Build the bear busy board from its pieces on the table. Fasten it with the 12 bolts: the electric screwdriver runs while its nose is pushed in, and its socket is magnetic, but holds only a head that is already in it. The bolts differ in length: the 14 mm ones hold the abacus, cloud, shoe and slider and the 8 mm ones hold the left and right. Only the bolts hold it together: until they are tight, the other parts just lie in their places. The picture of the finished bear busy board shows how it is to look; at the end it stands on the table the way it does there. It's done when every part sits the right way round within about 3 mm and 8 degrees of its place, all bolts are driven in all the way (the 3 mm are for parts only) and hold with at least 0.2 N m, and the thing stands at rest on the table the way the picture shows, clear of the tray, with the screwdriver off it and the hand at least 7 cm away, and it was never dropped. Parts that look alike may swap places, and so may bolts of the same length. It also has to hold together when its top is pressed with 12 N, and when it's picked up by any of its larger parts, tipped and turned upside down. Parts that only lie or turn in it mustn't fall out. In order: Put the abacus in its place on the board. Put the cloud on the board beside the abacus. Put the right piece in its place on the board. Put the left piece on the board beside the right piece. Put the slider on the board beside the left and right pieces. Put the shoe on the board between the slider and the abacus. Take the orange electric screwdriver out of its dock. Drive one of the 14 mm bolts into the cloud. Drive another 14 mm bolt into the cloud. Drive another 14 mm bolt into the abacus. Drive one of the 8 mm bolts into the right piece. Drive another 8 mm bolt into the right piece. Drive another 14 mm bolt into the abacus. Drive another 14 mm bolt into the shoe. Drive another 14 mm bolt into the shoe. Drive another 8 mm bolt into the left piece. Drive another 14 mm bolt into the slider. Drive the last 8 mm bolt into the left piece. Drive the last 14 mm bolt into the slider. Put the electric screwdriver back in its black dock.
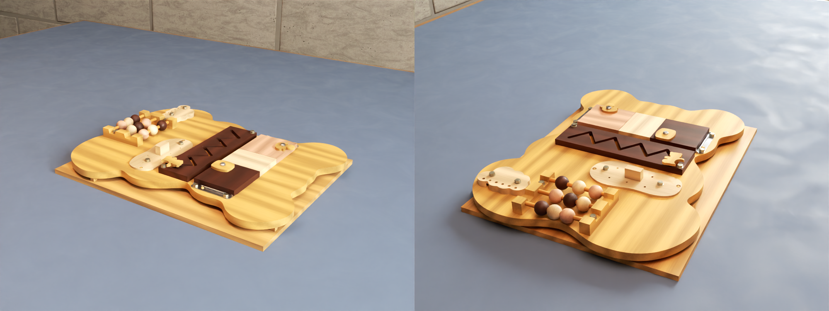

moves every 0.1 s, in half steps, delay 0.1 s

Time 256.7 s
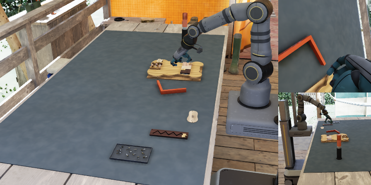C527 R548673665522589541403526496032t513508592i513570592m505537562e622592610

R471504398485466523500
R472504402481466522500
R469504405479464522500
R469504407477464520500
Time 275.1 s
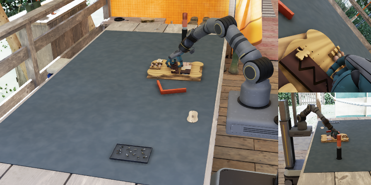C527 R544700719501600499400501509023t513515590i514564591m505538553e598621655

R500504500
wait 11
Ri500495499
Rt500502500i500498500
Rt500499500i501500500
Ri500501500
Rt499498500i500502500
Rt499497500
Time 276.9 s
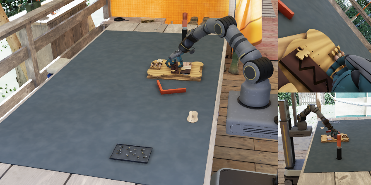C527 R544700719501600499400501509025t513514590i514566592m505538553e598621655

Ri500502500
Rt500498500
Ri499502500m500499504
R498496500498500489500i499501500m500499506
R498492500495500476500m500499506
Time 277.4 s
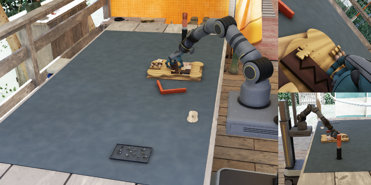C527 R545701719501600499400502509029t513511590i513568592m505537555e598621655

R498490500495500468500t500499501m500500505
R500492502494500470500m500500504
R503494503496500479500t500499500
R507496504
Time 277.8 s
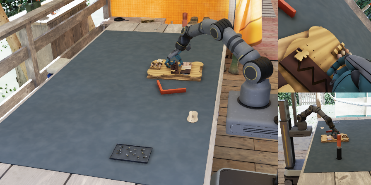C527 R545699719519598495402519508029t513511591i513569592m505536561e593625654

R512498503
R512498503
R511500504
R509500504
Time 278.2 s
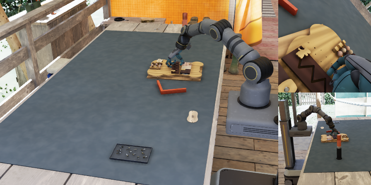C527 R547699720521598495403522508030t513510591i513569592m505536562e593626654

R508500502
R506500501
R506500501
hold
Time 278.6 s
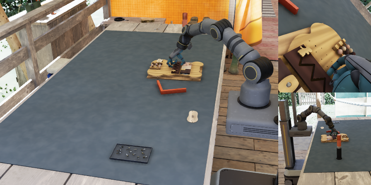C527 R548699721521598495403522508030t513510591i513569592m505536562e593625655

R504498501
hold
hold
R500500500
hold
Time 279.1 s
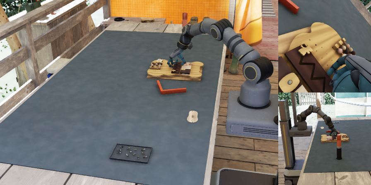C527 R549699721521598495403522508030t513510591i513569592m505536562e594625655

hold
hold
hold
hold
Ri500499499
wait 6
Ri500500501
R498492500
R498480502500500502500
R497470505502498509500
R497464512503498517500
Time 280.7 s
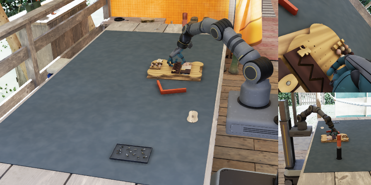C527 R549697721521598495403521508030t513510591i513569592m505536562e594625655

R498464518504498528500
R501466523505498532500
R502474519506498528500
R500484510
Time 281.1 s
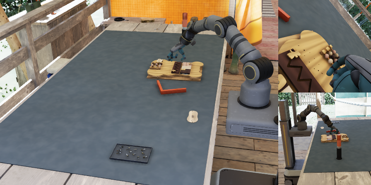C527 R548691724504600498400505507030t513510591i513569592m505536562e598622656

hold
hold
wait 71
B499499500
B495491500
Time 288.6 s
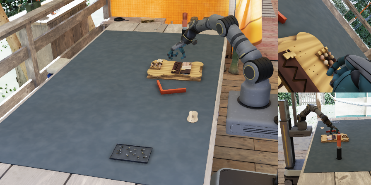C527 R548689725500600499400500507030t513510591i513569592m505536562e600621656

B488479500
B480466500
B474457500
R503500503500500502500 B472453500
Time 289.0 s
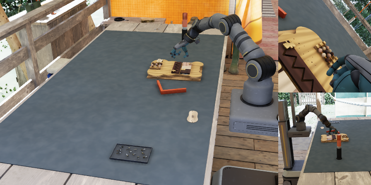C527 R554689731500600500400500507030t513510591i513569592m505536562e607621663

B473454500
B476460500
B482471501
B490485501
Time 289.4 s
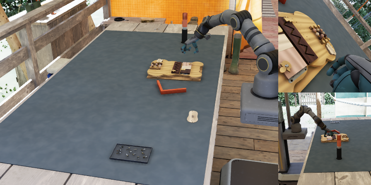C527 R571690748499600499400499507030t513510591i513569592m505536562e623621678

hold
hold
hold
hold
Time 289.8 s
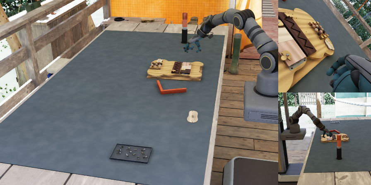C527 R574689750500600499400500507030t513510591i513569592m505536562e626621681

hold
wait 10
Rt501499502i500502503
Rt502495508i499507509
Rt501488512i499515512
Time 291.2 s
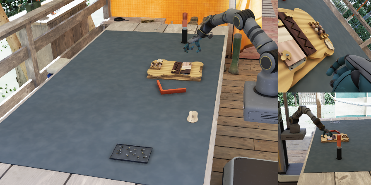C527 R574690750500600499400500507031t513510592i513570594m505536562e626621681

Rt498483510i500515508
Rt500485505i501511503
Rt500491501
Rt500496500
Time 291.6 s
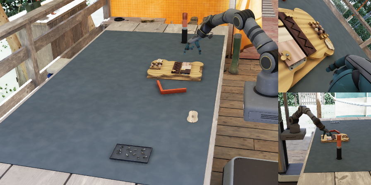C527 R574690750500600499400500507058t513491604i512588604m505536562e626621681

hold
hold
hold
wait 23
R497496487500492500500t499507502i500490502
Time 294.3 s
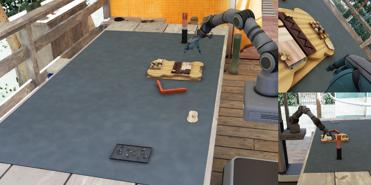C527 R574690750500600499400500507061t513489603i513589604m505536562e626621681

R490490463500478498500t499512502i500485502
R482482439501464496500t500513501i500485501
R479476426501458494500i500489500
R480474422501456494500t500506499i500490500
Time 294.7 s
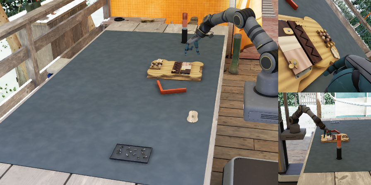C527 R572687743501600500400501492040t513502606i513573606m505536562e626619680

R482472422499454494500t500504499i500489500
R484474423499454494500t500509500i500489500
R482476422499454494500t500509500i500494500
R482480421499456494500t500509500i500493500
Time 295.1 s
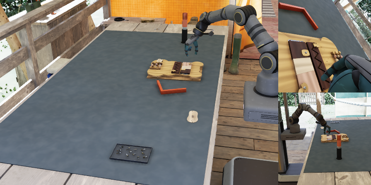C527 R569683729504600502407505464026t513510605i513560606m505536562e625615675

R482486421497456495500t500509500
R483490419497454495500t500508500i500498500
R483492417497454495500t500508498i501490497m500500499
R484492415497454495500t501517495i503482494m500500497
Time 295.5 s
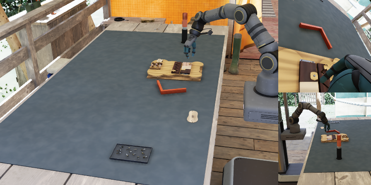C527 R565680715507600502421507439014t513520605i513556606m505536562e624611670

R484492415497456497500t501519494i503480492
R484494415497456497500t501512496i502489496m500500497
R486496413496456499500t499492503i498514505m500500502
R486496411496454499500m500500502
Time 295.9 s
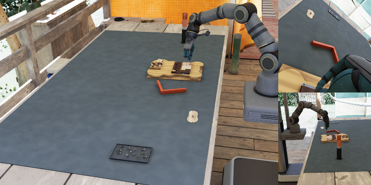C527 R562679699508600503441507420000t513532602i515541601m505536559e623609666

R487496409494454499500i498512503
R487496407494454499500t500497501m500500502
R488498405494456501500
R490498406496456501500m500500501
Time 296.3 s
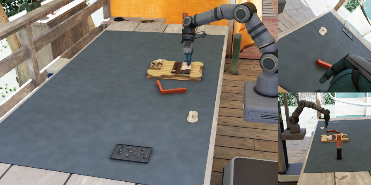C527 R560679682507600502466505406009t513524604i513554605m505536562e621607662

R490498406495456503500
R491498406495454503500
R493498407495454503500
R493500407495456503500
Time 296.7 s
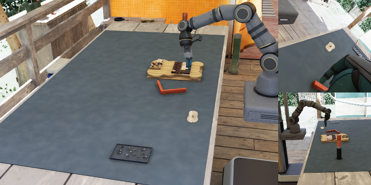C527 R558678665505600501494502400009t513524605i513555605m505536563e620606657

R493502407497456503500
R496504405497456503500
R496504405497454503500e482502468
R498504405498454502500
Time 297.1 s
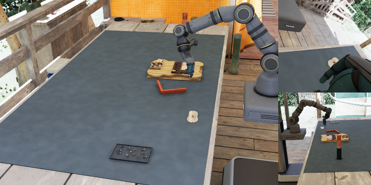C527 R557679648502600501522500403009t513524605i513555605m505536563e618605653

R497506407498456502500
R499506410498456502500
R500506412498456502500
R500508412500454502500
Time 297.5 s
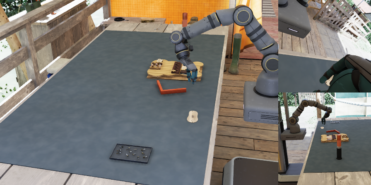C527 R556680631501600500549499413009t513524605i513555605m505536563e614606647

R500510414500454502500
R502512415500456502500
R502514416500456502500
R503516417500456500500
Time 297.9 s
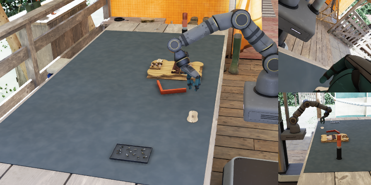C527 R556682614500600500572500430009t513524605i513555605m505536563e609609642

R503520419500454500500
R503524419500454500500
R503528419500456500500
R503528421500456500500
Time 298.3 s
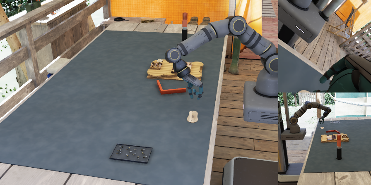C527 R557686599500600500589500454009t513524605i513555605m505536563e603615635

R503526421500456500500
R502520433500462500500
R503510460
R501504486
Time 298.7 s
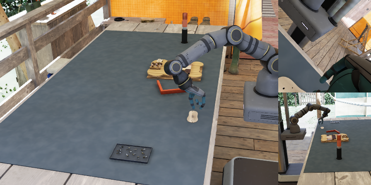C527 R557691586501600501598499478009t513524605i513555605m505536563e597623625

hold
hold
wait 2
R500498502500498500500
hold
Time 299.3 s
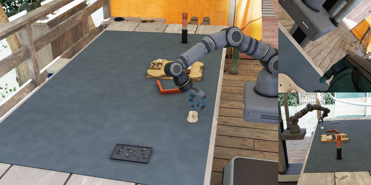C527 R557691585500600501598500479009t513524605i513555605m505536563e597624624

hold
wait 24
R496504507
R488520518500502500500
R480536528
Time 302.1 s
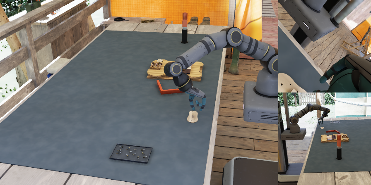C527 R557691585501600501598500480009t513524605i513555605m505536563e597625624

R479542532
R482540527
R491532514
R497526505
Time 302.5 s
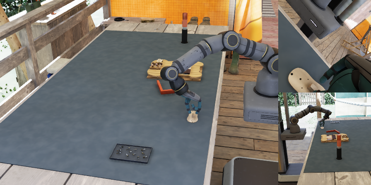C527 R553699590501600501598499479009t513524605i513555605m505536563e594629625

R500518502
R500512502
hold
hold
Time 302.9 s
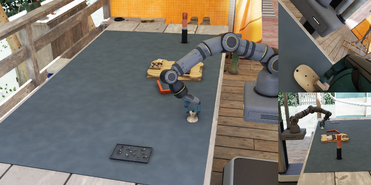C527 R553702590501600501598500479009t513524605i513555605m505536563e593631625

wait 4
Ri499500500
Rt500501500
Rt500505500i500495500
R502498500
Rt500506500i501494500
R500498502t500505500i501494500
Rt500505500i501494500
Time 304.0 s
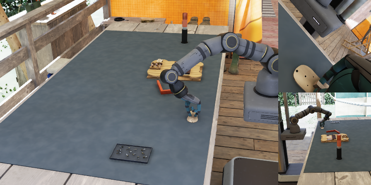C527 R553702590501600501598500479002t513529605i513551606m505536563e593631625

Rt500505500i501494500
Rt500503498i500495498
Rt501506497i501493496m500500498
Rm500500497
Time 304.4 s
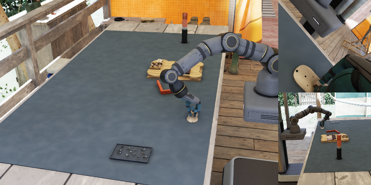C527 R553701590501600501598500479000t513531605i513548607m505536563e593631625

Rt501507498i501495497
Rm500500497
hold
Rm500500497
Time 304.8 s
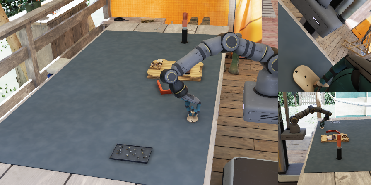C527 R553702590501600501598500479000t513531604i513547605m505537559e593631625

hold
Rm500500498
Rm500500498
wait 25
R500496500
R500492502
R500488502
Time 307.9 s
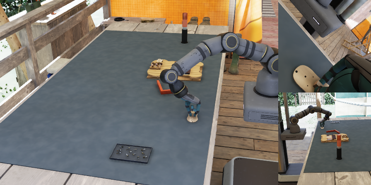C527 R553701590501600501598500479000t513531604i513548605m505537555e593631625

R502482502
R502474502498502500500
R501466504
R498460508500506500500
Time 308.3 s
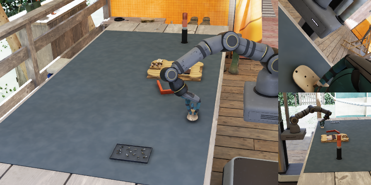C527 R553699590501600501598500479000t513531604i513548605m505537555e594629625

R497460514502510500500
R495462525502516502500
R494466536502522502500
R492472545503530503500
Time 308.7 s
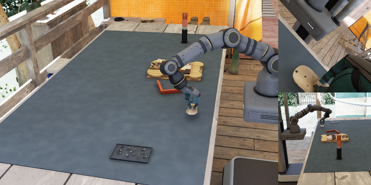C527 R552692592500600501596500474000t513531604i513548605m505537555e596626627

R489476551503534503500
R488480557503538503500
R486482556503540503500
R487484559503540503500
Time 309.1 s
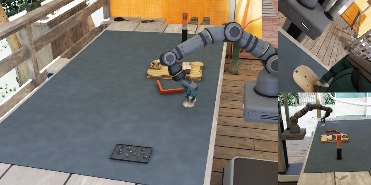C527 R550687601498600503589503455000t513531604i513548605m505537555e598621633

R488486557503540503500
R488488557503540503500
R488492557505540503500e517480518
R488492557506540501500
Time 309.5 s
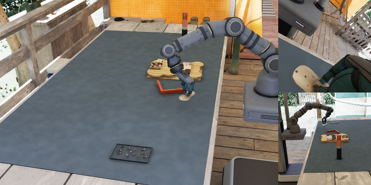C527 R548685611498600506575506434000t513531604i513548605m505537555e602617639

R488492557506540501500
R488494557504540501500
R488494555504540501500
R488496557504540501500
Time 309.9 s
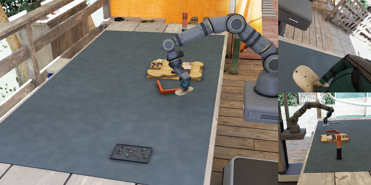C527 R546684622499599510555509417000t513531604i513548605m505537555e605614642

R488496557504540501500
R488496557506540501500
R488496555506540501500
R488496555505540503500
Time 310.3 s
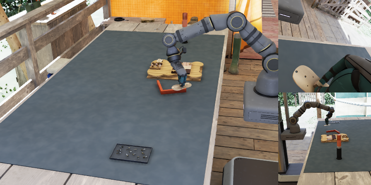C527 R544683632502599513533511406000t513531604i513548605m505537555e607612646

R488496557503540503500
R490496557503540503500
R490498557504540501500
R490496555504540501500
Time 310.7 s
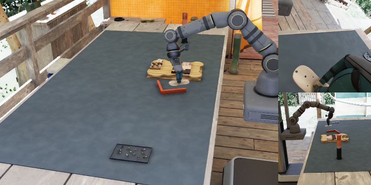C527 R542682642504599515508515401000t513531604i513548605m505537555e609611648

R490496555503540503500
R490496555503540503500
R492498556503540503500
R492498556503540503500
